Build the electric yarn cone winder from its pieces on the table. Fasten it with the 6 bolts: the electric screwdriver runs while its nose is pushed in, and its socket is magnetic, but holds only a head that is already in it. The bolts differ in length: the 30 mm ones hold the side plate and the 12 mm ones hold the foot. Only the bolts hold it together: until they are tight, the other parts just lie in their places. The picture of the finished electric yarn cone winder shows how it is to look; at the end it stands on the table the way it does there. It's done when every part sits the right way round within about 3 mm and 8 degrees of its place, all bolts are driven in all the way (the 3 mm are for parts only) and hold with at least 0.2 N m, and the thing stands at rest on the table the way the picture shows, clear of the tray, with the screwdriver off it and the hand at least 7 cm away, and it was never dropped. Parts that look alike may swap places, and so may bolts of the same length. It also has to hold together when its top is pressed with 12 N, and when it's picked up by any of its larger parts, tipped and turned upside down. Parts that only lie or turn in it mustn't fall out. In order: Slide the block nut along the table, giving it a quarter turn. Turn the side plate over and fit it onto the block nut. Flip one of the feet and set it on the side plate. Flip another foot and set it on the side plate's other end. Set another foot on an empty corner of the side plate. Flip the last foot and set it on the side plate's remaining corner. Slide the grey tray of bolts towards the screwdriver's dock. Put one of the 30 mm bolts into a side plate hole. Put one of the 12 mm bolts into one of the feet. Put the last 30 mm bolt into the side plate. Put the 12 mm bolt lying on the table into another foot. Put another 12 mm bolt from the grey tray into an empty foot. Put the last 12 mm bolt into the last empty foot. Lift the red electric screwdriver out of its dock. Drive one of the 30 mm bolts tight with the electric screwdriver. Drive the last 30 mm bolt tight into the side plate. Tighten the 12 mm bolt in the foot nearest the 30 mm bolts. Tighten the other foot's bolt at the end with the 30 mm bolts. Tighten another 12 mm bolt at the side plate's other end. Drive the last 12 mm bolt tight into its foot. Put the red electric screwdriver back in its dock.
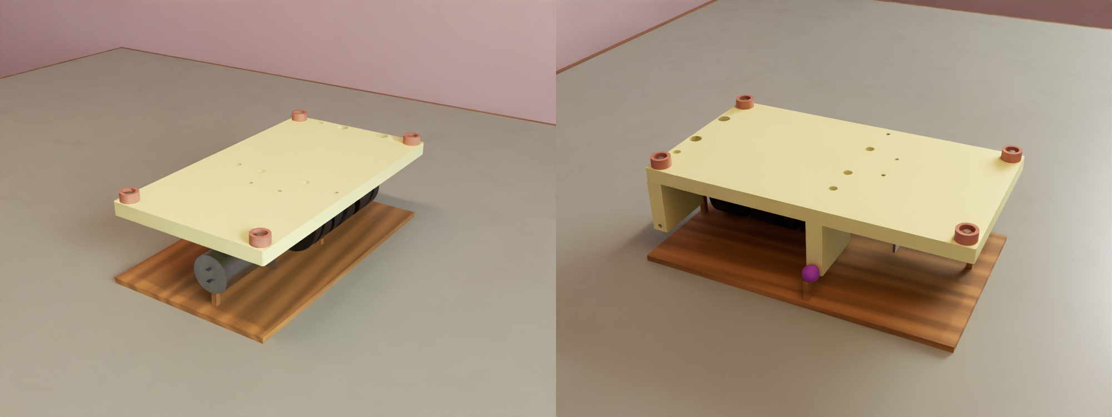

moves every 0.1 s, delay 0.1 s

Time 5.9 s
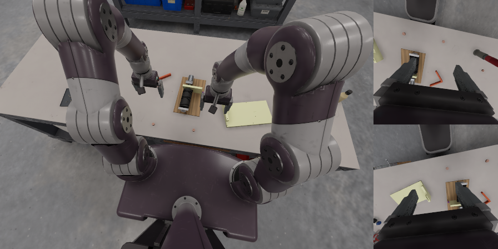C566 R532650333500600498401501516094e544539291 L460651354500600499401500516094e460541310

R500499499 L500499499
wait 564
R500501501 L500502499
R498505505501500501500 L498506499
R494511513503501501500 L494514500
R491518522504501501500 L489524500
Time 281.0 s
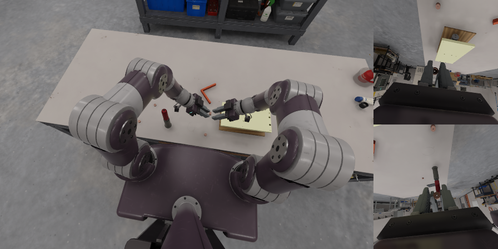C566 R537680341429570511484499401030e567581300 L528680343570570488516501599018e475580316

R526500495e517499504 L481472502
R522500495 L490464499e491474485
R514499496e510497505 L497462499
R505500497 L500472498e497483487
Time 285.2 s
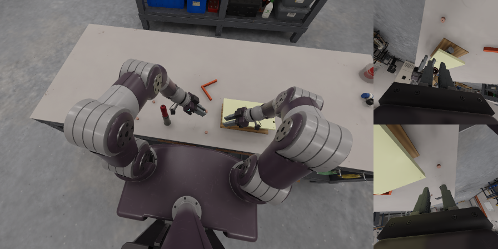C566 R557697338437577510468486406030e578592302 L526680344570571491487525596018e473580314

R544500491479527486500 L519507500469461503500
R545499492480529485500 L519507501468461502500
R545499493482530485500 L518508501468460501500
R545499493484531485500 L518508502468460500500
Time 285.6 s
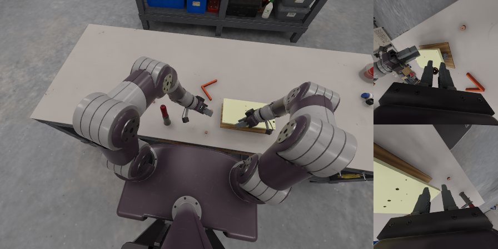C566 R576697335457590507431472434030e582586301 L534683345570572498440560554018e479580317

R545500493486532484500 L518507501468460499500
R545499493488533484500e506493499 L519507501469460498500
R545498493490532484500 L519507501469460497500
R543498493492531484500 L518507501469460496500
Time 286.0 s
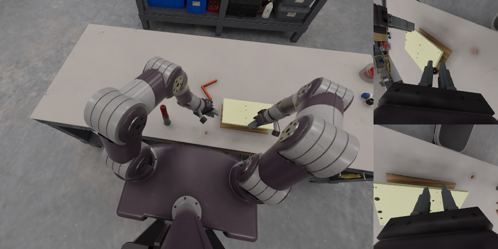C566 R597697332482598502403483484030e586581301 L543687346570572506432568474018e488583318

R536498494494527486500 L518507501468460495500
R526497495497520489500 L518507501468460495500
R515498496499512493500 L518507501469460494500
L518506501469460493500
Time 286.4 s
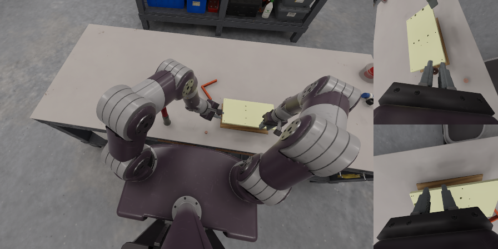C566 R609697330497600500401497514030e587580301 L550691347569571511462549421018e493585319

L518507501470461492500
R499498499 L516508501473464492500
L513511501477470493500
L509514500485480495500
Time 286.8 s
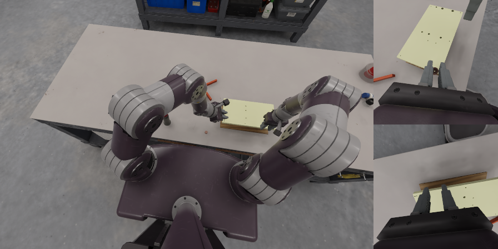C566 R610697330499600499401499516030e587580301 L558694347568571519515511402018e500588318

L504517500492489497500
L501516499
L499512499
L499506499
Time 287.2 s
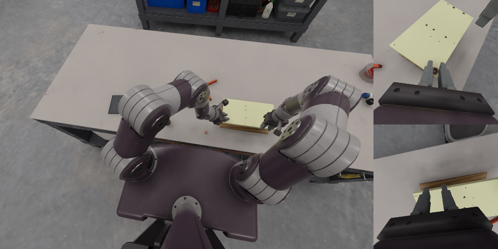C566 R610697330499600499401499516030e587580301 L560702348568570521529500404018e504596318

L498501499500499500500
hold
L499499499
hold
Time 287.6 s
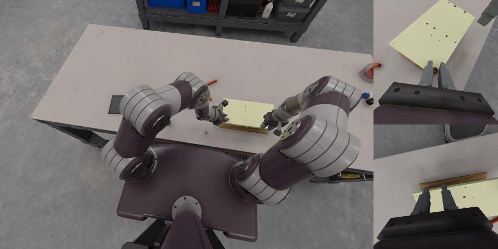C566 R610697330499600499401499516030e587580301 L560702348568570521530500405018e504596318

hold
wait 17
L499500499
L500502498
L500503497
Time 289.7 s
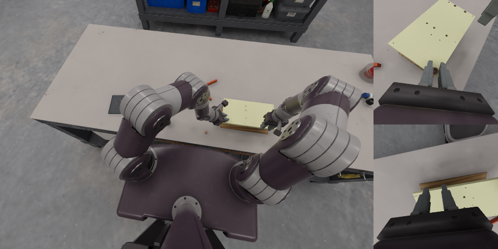C566 R610697330499600499401499516030e587580301 L560703347568570521530500405018e504597318

L500502497
L500501498
L499501499
L499502499
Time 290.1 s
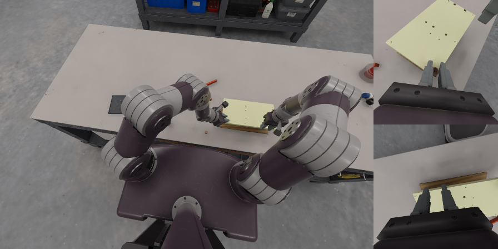C566 R610697330499600499401499516030e587580301 L560704347568570521530500405018e504598318

hold
L499499499
hold
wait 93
L499499499500500500515
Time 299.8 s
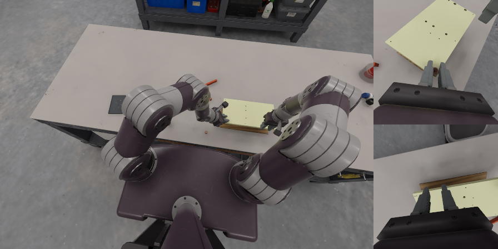C566 R610697330499600499401499516030e587580301 L560704347568570521530500405018e504598318

L499499499500500500510
hold
hold
L499498499
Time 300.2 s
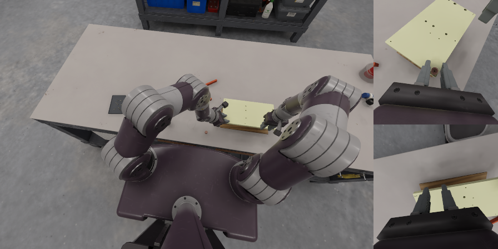C566 R610697330499600499401499516030e587580301 L560704347568571521530500405028e504598318

L499493499
L498488499
L496484498500501500500
L492485497500503500503
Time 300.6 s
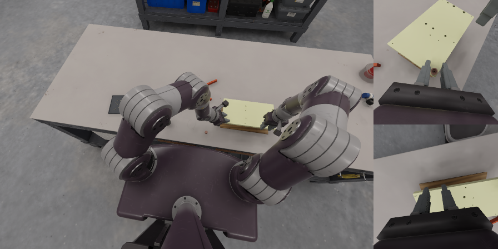C566 R610697330499600499401499516030e587580301 L560701347568571521530500404028e504596317

L482497493500506500500
L472513490500508500500
L466523487500510500500
L464527486499511499505
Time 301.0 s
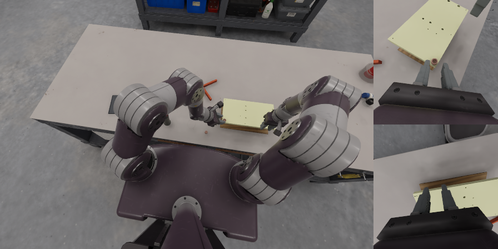C566 R610697330499600499401499516030e587580301 L551702344569571515521500402031e500594320

L464527486499511499500
L467527486500510500500
L476527490500507500500
L485525494500504500500
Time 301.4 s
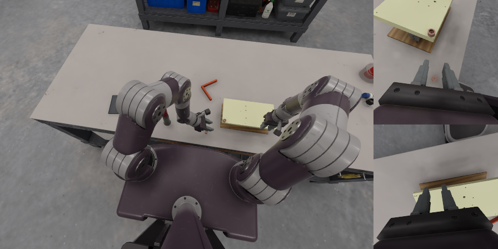C566 R610697330499600499401499516030e588580300 L538714338571570504506500400036e492604326

L493520497500502500500
L497515498
hold
L499501500
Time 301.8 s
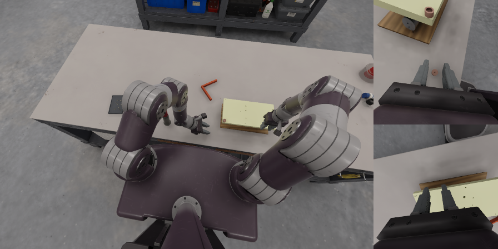C566 R610697329499600499401499516030e587580300 L535722337571570501503499400036e489613328

hold
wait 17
L499500499
L499504499
L499508498
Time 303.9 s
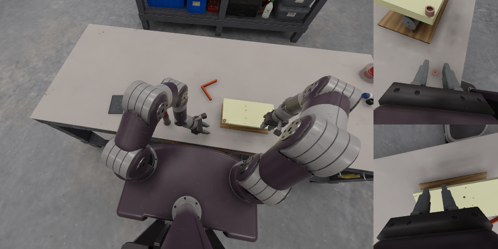C566 R610697330499600499401499516030e588580301 L535723337571570502503499400036e489613328

L499511497
L500512497
L500509498
L499503498500500500464
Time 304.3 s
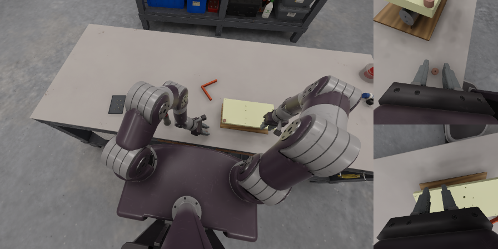C566 R610697330499600499401499516030e588580300 L535728336571570502503499400036e490619328

hold
hold
hold
hold
R494496500500497501500 L499495499
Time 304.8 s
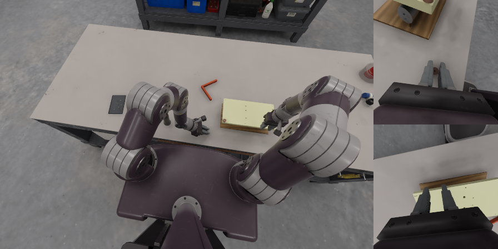C566 R610697330499600499401499516030e588580301 L535728336571570502503499400017e490619328

R488491501501493503500 L499489499
R476484503502486507500 L499480499502502500500
R463478504503478511500 L498472499505505500500
R455474506506473513500 L496469501512513500500
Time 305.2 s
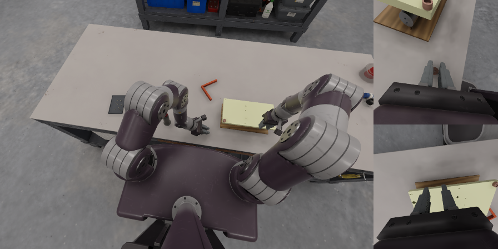C566 R605694330494600500400494505030e586577300 L535724336571570502502500400017e489615327

R451472507508470515500 L493471502521523500500
R449474508509469515500 L491474503527531500500
R448477509511469515500 L491475504530534500500
R448479508513470515500 L490475504532535500500
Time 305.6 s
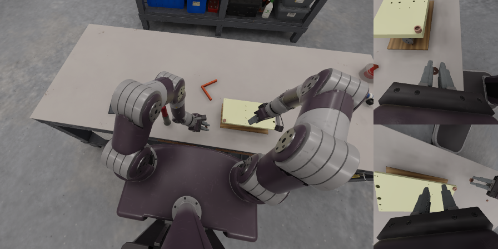C566 R585683334474596504410477463030e579570298 L533712337571570501474527407017e486603327

R450479508515471515500 L490475504532536499500
R449480507516472515500 L490474504532536499500
R449481507518472514500 L491474504532536499500
R450483506519473514500e490500503 L491475504533536499500
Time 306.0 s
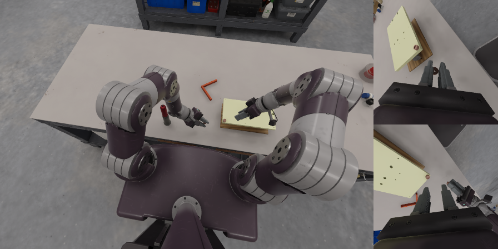C566 R562674338450586507444475421030e572568295 L529700339571571497434564460017e480592323

R451484506520475514500e492499507 L491475504533536498500
R453489506519479512500 L490475505532536498500
R457495505516484509500 L490476504532536498500
R462499504511490507500 L490475504532536497500
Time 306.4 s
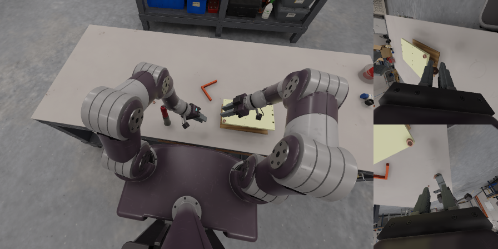C566 R544670341435575509475490404030e568570297 L525693341571571494432570521017e476587320

R467501504506495504500 L491474503532536497500
R474501503503498502500 L491474504532536497500e491484492
R480500502 L491474504532536496500
R488499502 L491475504532535495500
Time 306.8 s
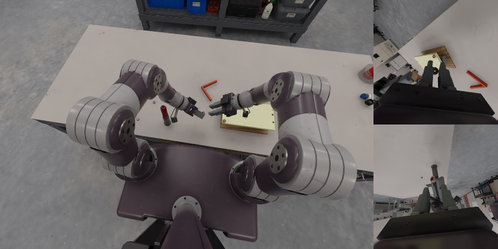C566 R529671343429570510485499401030e562573299 L521681343570571491467543584017e471579315

L491476503531534495500e492486493
L493480502525528497500
L495485502517519498500e497489500
Re500502498 L497492501509510499500
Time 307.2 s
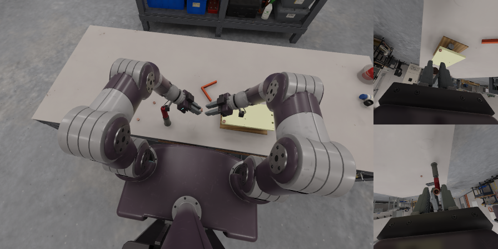C566 R527672344429570510485500401030e562574300 L518674344570571489507509599017e469577312

L499497500504504499500
hold
hold
hold
